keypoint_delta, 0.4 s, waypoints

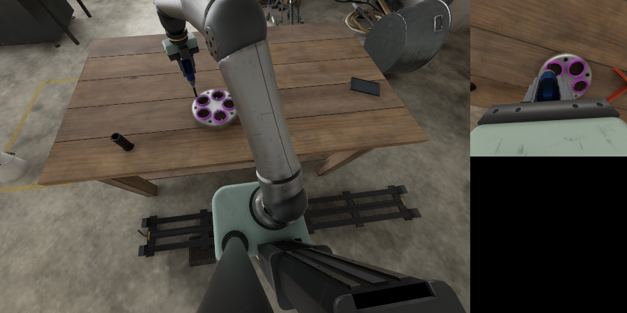R -191 448 581, 1 100 -1, 89 0 47, 33. Base. Camera 630, 0 91 40, 100 0 0

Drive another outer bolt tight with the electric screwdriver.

R499505498509500506491500497 B500500500
